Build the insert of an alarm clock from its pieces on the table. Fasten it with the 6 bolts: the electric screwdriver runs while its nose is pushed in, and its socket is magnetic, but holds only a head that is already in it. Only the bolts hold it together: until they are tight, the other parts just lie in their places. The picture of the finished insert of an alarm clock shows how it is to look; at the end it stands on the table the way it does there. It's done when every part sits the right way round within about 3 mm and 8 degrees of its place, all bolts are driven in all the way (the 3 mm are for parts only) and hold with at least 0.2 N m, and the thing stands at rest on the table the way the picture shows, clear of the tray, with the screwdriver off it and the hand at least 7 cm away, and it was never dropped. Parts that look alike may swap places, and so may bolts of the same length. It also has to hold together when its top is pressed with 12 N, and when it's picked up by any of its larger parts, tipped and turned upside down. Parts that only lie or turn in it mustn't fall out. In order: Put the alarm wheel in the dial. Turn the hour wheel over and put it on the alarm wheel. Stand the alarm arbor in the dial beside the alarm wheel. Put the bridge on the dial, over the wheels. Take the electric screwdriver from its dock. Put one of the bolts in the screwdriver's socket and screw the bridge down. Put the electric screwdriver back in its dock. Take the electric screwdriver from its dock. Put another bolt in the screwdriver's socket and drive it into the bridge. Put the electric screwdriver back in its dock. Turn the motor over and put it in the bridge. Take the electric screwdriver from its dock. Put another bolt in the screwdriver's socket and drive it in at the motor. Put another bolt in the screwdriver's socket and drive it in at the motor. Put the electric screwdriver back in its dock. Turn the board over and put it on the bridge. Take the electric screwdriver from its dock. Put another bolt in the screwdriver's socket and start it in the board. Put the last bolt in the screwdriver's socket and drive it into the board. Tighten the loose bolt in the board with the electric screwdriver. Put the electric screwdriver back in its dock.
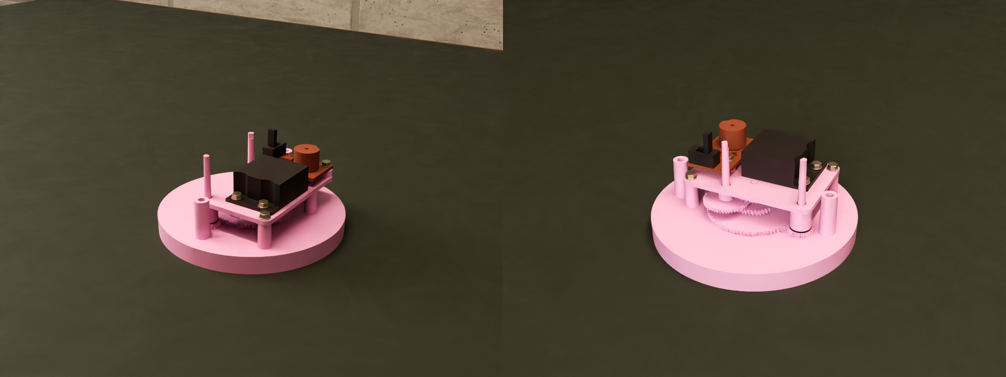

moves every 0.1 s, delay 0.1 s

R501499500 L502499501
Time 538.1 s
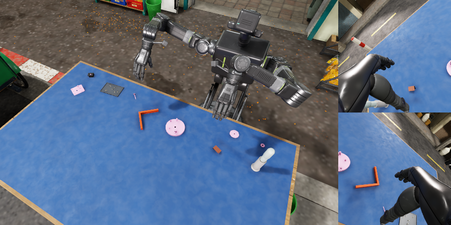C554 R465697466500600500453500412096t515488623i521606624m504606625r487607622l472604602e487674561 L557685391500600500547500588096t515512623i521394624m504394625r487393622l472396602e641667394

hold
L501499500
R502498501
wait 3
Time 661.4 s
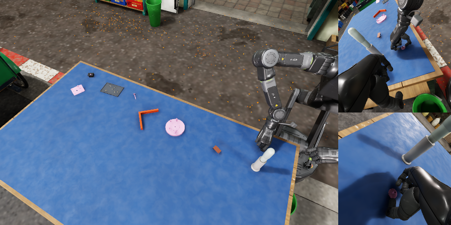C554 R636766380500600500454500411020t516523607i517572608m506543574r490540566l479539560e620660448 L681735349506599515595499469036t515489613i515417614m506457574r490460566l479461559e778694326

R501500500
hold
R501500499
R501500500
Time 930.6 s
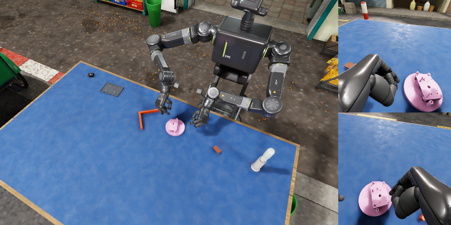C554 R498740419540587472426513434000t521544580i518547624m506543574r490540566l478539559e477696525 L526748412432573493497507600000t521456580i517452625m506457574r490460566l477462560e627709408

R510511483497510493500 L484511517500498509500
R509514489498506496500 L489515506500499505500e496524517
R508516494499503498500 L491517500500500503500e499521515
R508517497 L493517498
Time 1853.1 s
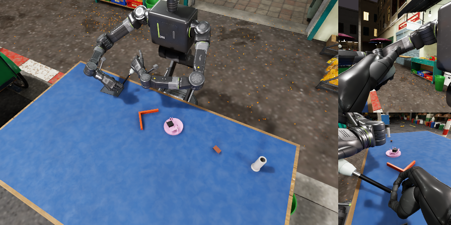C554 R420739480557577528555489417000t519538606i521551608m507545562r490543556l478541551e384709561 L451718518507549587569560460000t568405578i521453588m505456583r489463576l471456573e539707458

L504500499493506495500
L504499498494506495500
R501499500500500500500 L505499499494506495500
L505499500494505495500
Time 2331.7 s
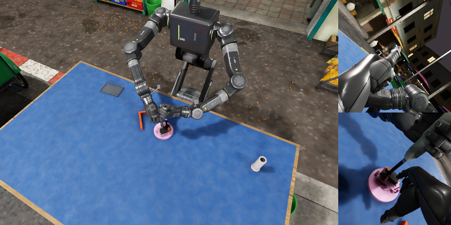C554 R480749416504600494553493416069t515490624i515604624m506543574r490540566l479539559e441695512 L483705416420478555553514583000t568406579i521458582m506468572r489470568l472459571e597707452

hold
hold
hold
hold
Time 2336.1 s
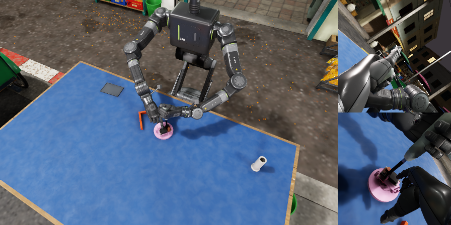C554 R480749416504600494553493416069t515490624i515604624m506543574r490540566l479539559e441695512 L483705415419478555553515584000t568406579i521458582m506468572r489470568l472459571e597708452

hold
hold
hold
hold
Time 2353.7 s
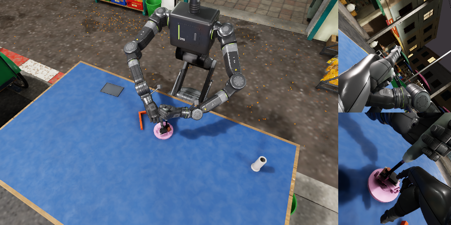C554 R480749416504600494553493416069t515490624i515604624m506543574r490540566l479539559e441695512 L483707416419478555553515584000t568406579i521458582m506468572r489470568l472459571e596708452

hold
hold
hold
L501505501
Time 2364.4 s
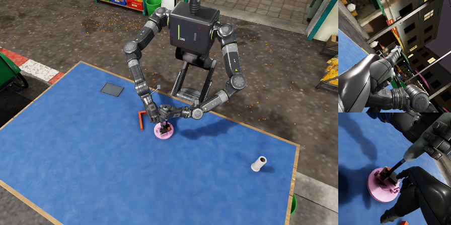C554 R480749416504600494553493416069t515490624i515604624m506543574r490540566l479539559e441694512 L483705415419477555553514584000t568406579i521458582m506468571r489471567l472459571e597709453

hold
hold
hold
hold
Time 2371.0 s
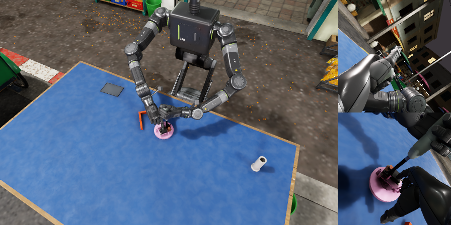C554 R481753416504600493553492416069t515490624i515604624m506543574r490540566l479539559e442697512 L483705415419477555553514584000t568406579i521458582m506468572r489471568l472459571e597709453

L500491500
L500489500
Ri500499501 L500488502
Ri500498501 L500488502
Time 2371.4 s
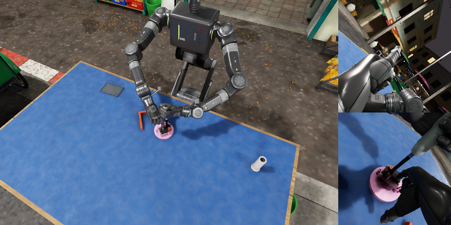C554 R481753416504600493553492416069t515490624i515605624m506543574r490540566l479539559e442697512 L483702415419477555553514584000t568406579i521458582m506468572r489471568l472459571e598707452

R500499502 L500489501
R500493501 L500491500
R499485501
R500480500 L500497502
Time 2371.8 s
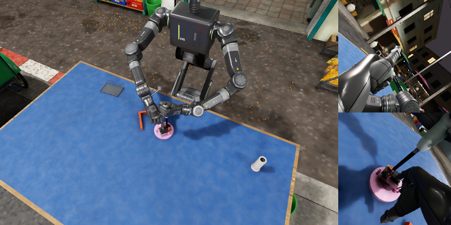C554 R481751416504600494553493416069t515490624i515603625m506543574r490540566l479539559e442696512 L483699415419477555553514584000t568406579i521458582m506468572r489471568l472459571e598706451

R500481501i500501500
R500486502
R499491502 L499498502
R500495502
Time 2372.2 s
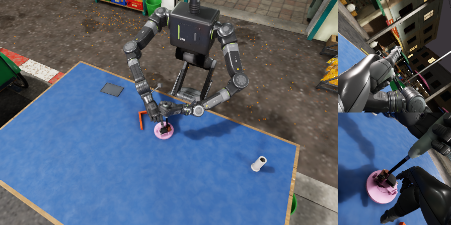C554 R481745416504600494553493416068t515490624i515603625m506543574r490540566l479539559e441693512 L483699415419477555553514584000t568406579i521458582m506468572r489471568l472459571e598706452

hold
hold
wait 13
L500496502i500500498m500498499r500498500
R499496501 L499491502i500500497r500498499
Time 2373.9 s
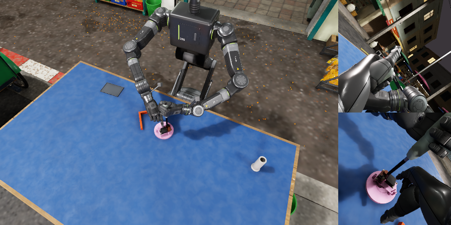C554 R481744416504600494553493416068t515490624i515603625m506543574r490540566l479539559e441693512 L483698415419477555553514584000t568406579i521458583m506468572r489470568l472459571e598706451

R499494501 L499484503499500499500m500498498
R499491501 L498478504498500499500r500498498
R500490502501500500500 L498476504i500501494m500499492r500498493
R500491503 L498479503
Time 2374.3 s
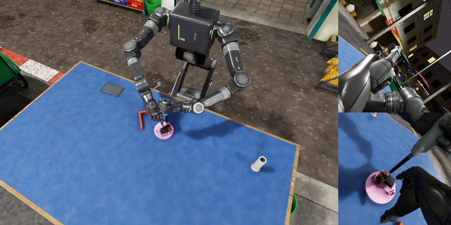C554 R480742416504600494553493416068t515490624i515603625m506543574r490540566l479539559e440691512 L483691416419478555553515584000t568406579i521458583m506468572r489470569l472458572e600702450

R500494502 L499485502499501499500
R499496502 L499491501
hold
hold
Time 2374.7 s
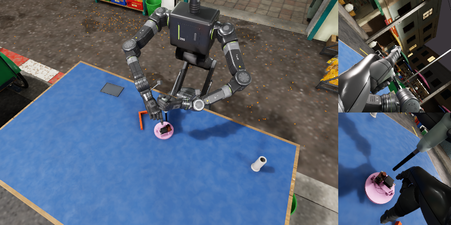C554 R480740416504600495553494416068t515490624i515603625m506543574r490540566l479539559e440691512 L482688416420479556554515583000t568406579i521459582m506468571r489471567l472459571e600700449

hold
hold
hold
L500498502
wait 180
B500503500
B501509500
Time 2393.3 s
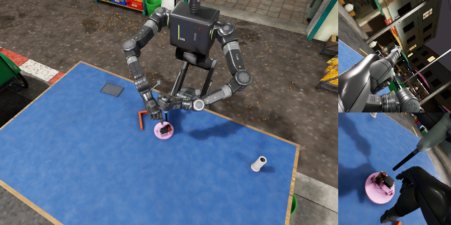C554 R481740416504600495553494416068t515490624i515603625m506543574r490540566l479539559e440691512 L483687416420479556554515583000t568406579i521459582m506468571r489471567l472459571e600700449

R501499501 B502517500
B503525500
B503532500
B504539501
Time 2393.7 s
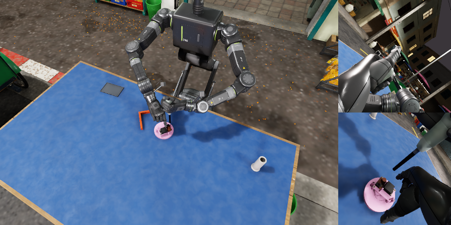C554 R489741410504600495553494416068t515490624i515603625m506543574r490540566l479539559e449691506 L491687410420479556554515583000t568406579i521459582m506468571r489471567l472459571e609700444

B505545501
B505550500
B505555500
B506557501
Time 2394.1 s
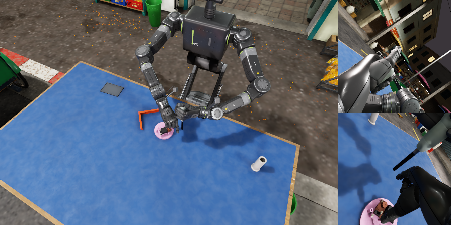C554 R508741399504600495553494416068t515490624i515603625m506543574r490540566l479539559e467691494 L510687398420479556553515583000t568406579i521459582m506468571r489471567l472459571e627700432

B507561501
B507563500
B507564500
B506563501
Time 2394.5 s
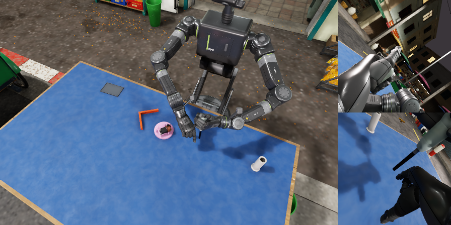C554 R531741383504600495553494416068t515490624i515603625m506543574r490540566l479539559e491691479 L534688383419479555553515583000t568406579i521459582m506468571r489471567l472459571e651700417

B506562501
B506561500
B506558500
B506555500
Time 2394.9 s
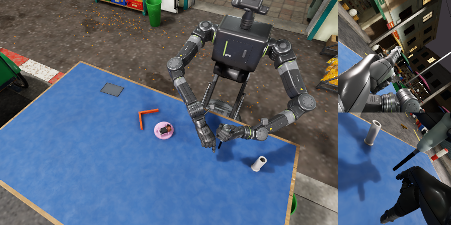C554 R555740368504600495554494416068t515490624i515603625m506543574r490540566l479539559e514691464 L557687368419479555553515583000t568406579i521459582m506468571r489471567l472459571e674700402

B505551500
B505546501
B504539501
B503532500
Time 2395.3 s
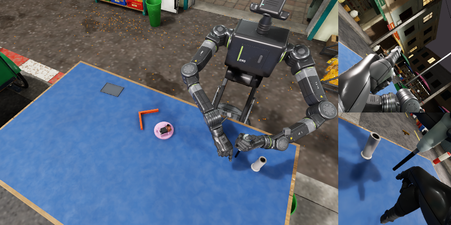C554 R573740357503600495554494416068t515490624i515603625m506543574r490540566l479539559e531691453 L575688357419479555553515583000t568406579i521459582m506468571r489471567l472459571e691700391

B503526500
B502518500
B501511500
hold
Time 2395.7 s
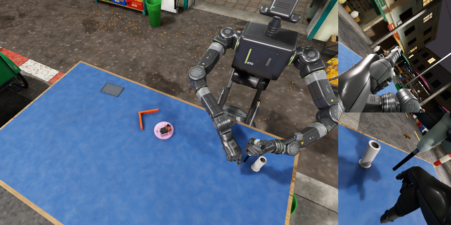C554 R580741352504600495554494416068t515490624i515603625m506543574r490540566l479539559e538691448 L582688352419479555553515583000t568406579i521459582m506468571r489471567l472459571e698700386

hold
hold
hold
hold
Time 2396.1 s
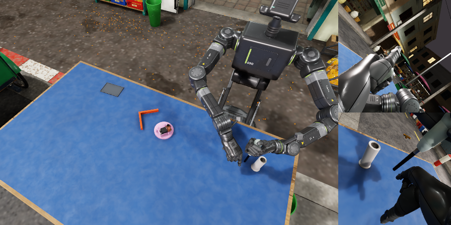C554 R579740353504600495554494416068t515490624i515603625m506543574r490540566l479539559e538691448 L581687353419479555553515583000t568406579i521459582m506468571r489471567l472459571e699700386

hold
hold
hold
hold
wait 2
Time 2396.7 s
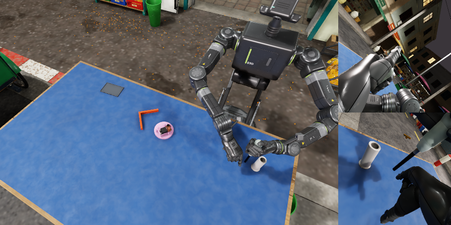C554 R580740352504600495554494416068t515490624i515603625m506543574r490540566l479539559e538691448 L582687352419479555553515583000t568406579i521459582m506468571r489471567l472459571e699700386

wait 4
L501498502
L507496502
L515493503499501500500
L525489504499502500500
L533487505500502500500
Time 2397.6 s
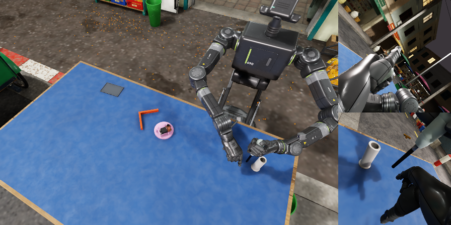C554 R579741352504600495554494416068t515490624i515603625m506543574r490540566l479539559e538691448 L586686353420479556554516583000t568406579i521459582m506468571r489471567l472459571e704698387

L541484506500503501500
L543485507499503501500
L535490507499503500500
L523499506
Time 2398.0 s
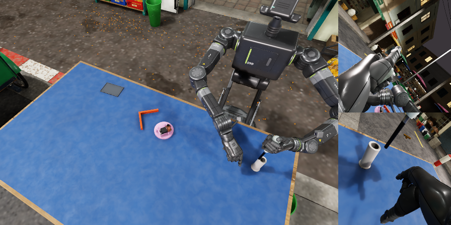C554 R580740352504600495554494416068t515490624i515603625m506543574r490540566l479539559e538691448 L603681354422478558556516581000t568406579i521459582m506468571r489471567l472459571e718693390

L511508504
L503512502
L499508501
hold
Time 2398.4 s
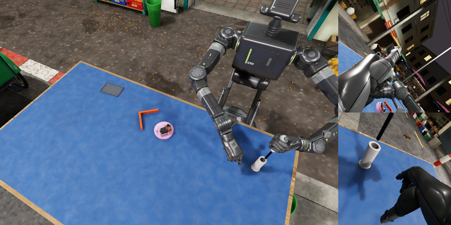C554 R579741352504600495554494416068t515490624i515603625m506543574r490540566l479539559e538691448 L607684355423478559557516581000t568406579i521459582m506468571r489471567l472459571e720695392

hold
hold
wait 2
L499498502500500500500
hold
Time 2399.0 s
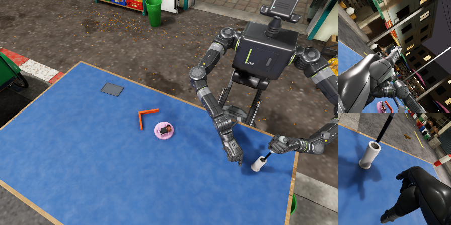C554 R580740352504600495554494416068t515490624i515603625m506543574r490540566l479539559e538691448 L607685355423478559557516580000t568406579i521459582m506468571r489471567l472459571e720695392

hold
hold
hold
hold
L500498501
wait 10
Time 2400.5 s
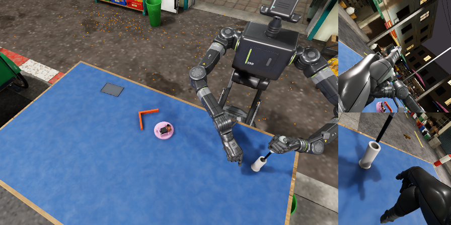C554 R580740352504600495554494416068t515490624i515603625m506543574r490540566l479539559e538691448 L607685355423477559557516580000t568406579i521459582m506468571r489471567l472459571e720695392

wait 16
L500501503499500500500
L500507505
L501514506499500501500
L501522505
L500529503499500500500
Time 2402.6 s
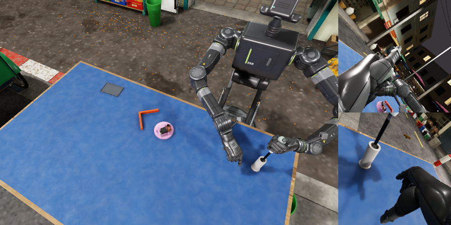C554 R580740352504600495554494416068t515490624i515603625m506543574r490540566l479539559e538691448 L608689357423477560557518580000t568406579i521459582m506468571r489471567l472459571e720698393

L500532502
L499531502
L499525501
L499519501
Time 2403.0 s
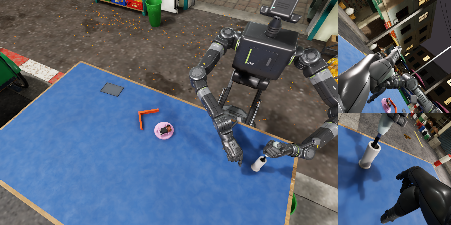C554 R580741352504600495554494416068t515490624i515603625m506543574r490540566l479539559e538691448 L608703357423477560557518580000t568406579i521459582m506468571r489471567l472459571e717704394

L499517501
L499515501
L499515501
L500513501
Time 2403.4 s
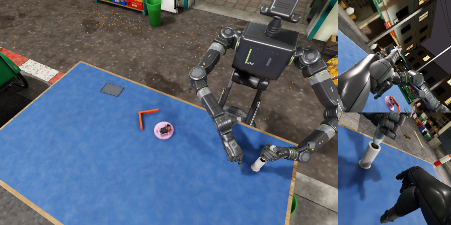C554 R580740352504600495554494416068t515490624i515603625m506543574r490540566l479539559e538691448 L608710356423477560557518580000t568406579i521459582m506468571r489471567l472459571e714708394

L500506502
hold
hold
hold
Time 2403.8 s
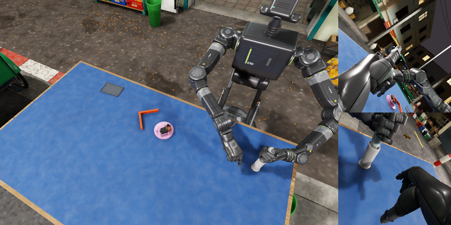C554 R579740352504600495554494416068t515490624i515603625m506543574r490540566l479539559e538691448 L608713356423477560557519580000t568406579i521459582m506468571r489471567l472459571e714709395

hold
L500500501
L500501501
L500502502
L501503502
L501504502
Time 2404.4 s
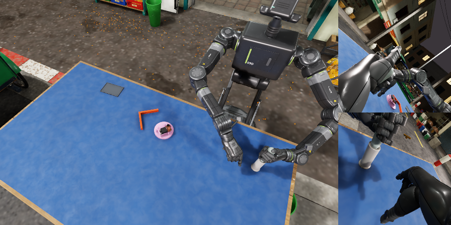C554 R579740352504600495554494416068t515490624i515603625m506543574r490540566l479539559e538691448 L607714356424477560557519580000t568406579i521459582m506468571r489471567l472459571e713709395

L500498502
hold
hold
L501497502
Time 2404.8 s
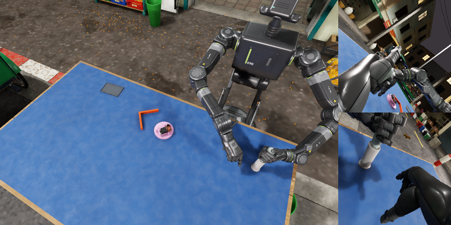C554 R580741352504600495554494416068t515490624i515603625m506543574r490540566l479539559e538691448 L607714356424477560557519580000t568406579i521459582m506468571r489471567l472459571e713709395

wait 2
Lt496498501
L501498502i501497500m500496502r500497502l500498502
Li501484512m499481525r499482522l499491511
Lt498499501i501468520m499458536r498459536l498478517
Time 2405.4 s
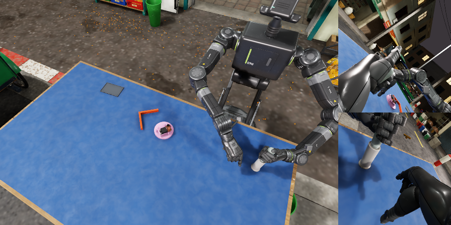C554 R580740352504600495554494416068t515490624i515603625m506543574r490540566l479539559e538691448 L608714356424477560557519580000t569407579i522457584m506467574r489469570l472457573e714709395

Lt497499501i501471516m499457532r498454532l497477515
Lt498499500i501473510m499469515l498485507
Li501487504m501487505r499487503l499492503
Li501494502m500492501r500497500
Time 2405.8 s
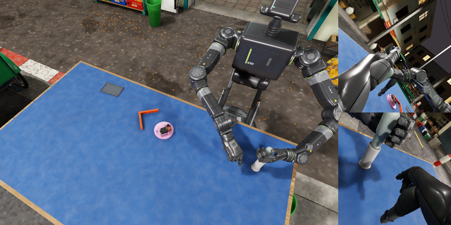C554 R580740352504600495554494416068t515490624i515603625m506543574r490540566l479539559e538691448 L608714357423477560557518580000t565405580i523422604m505422610r487423606l469435590e714709395

hold
Li500501500r500499500
hold
L501498498
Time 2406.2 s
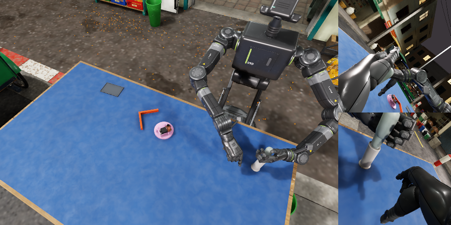C554 R580740352504600495554494416068t515490624i515603625m506543574r490540566l479539559e538691448 L608714357423478560557518580000t564404580i523419605m505416611r487422606l469432591e714709395

L505498493
L508497489
L509496487
L512493482
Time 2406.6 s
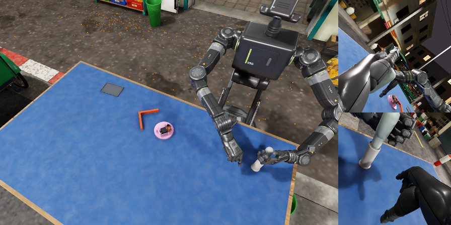C554 R580740352504600495554494416068t515490624i515603625m506543574r490540566l479539559e538691448 L610713353423477560557518580000t564404580i523420605m505416611r487422606l469432591e713707394

L516491477
L519487475
L521482474
L518475479
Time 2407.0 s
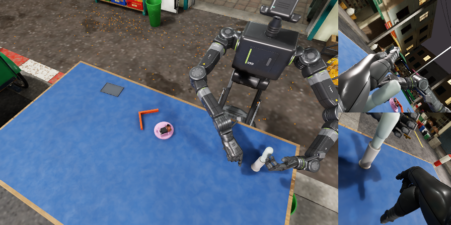C554 R580740352504600495554494416068t515490624i515603625m506543574r490540566l479539559e538691448 L617709343423477560557518580000t564404580i523420605m505416611r487422606l469432591e712703391

L512469485
L507470491
L505476495
L503485498
